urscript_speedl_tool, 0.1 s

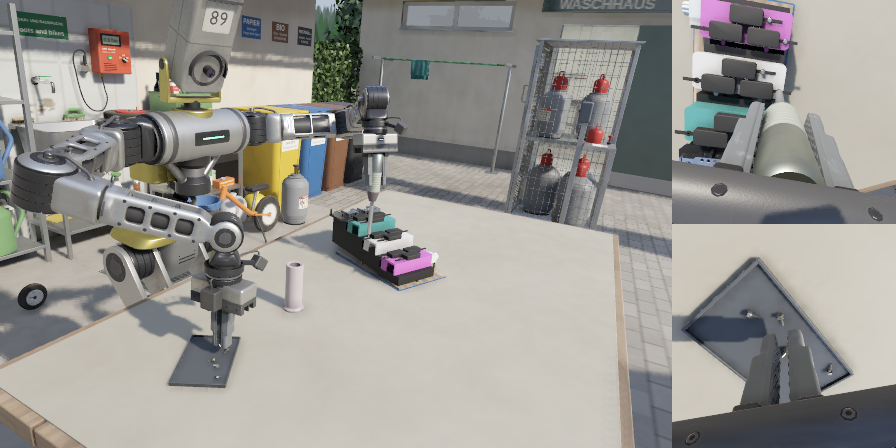R -179 488 735, -3 100 -5, 91 1 -42, 9. L 122 271 1172, 8 98 -15, -86 -1 -52, 34. Base. Camera 526, 2 32 95, 100 -7 0

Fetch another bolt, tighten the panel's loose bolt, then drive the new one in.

speedl(in_tool([-0.005, 0.001, 0.058, 0.01, 0.03, -0.14]), a=5) # right
rq_move(233) # right
speedl(in_tool([0.003, 0.003, 0.007, 0.00, 0.00, 0.00]), a=5) # left
rq_move(200) # left
set_base([0.000, 0.000, 0.00])
